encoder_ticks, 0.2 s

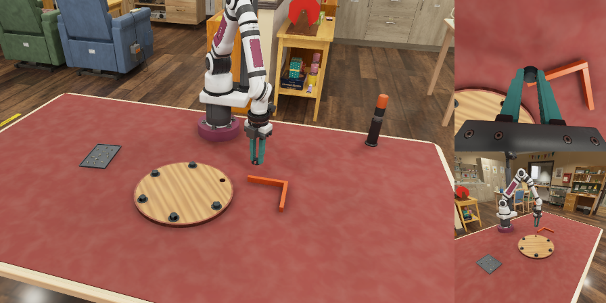R joints -38 28 122 -5 36 50, 254 208 69, -4 1 -100, 42 91 0, 20. Camera 1225 368 724, -81 -22 -54, -27 96 1
1618,2369,3437,1991,2455,2616,20

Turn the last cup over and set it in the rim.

1645,2371,3434,1982,2462,2480,15
